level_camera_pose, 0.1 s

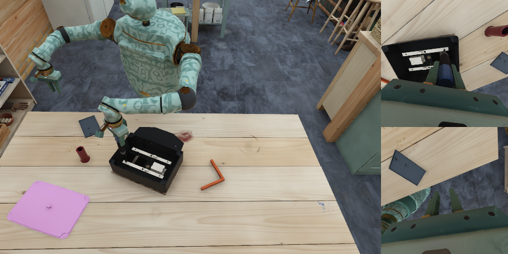R -705 883 1000, 0 100 0, -99 0 14, 24. L -280 853 639, -1 100 -1, -73 0 68, 27. Base. Camera 1083, 3 76 65, 100 -4 0
R324721500500600500401500514024 L430713410499600499427500568027 B500500500

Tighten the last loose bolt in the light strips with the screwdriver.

L430714410499600499427500568000
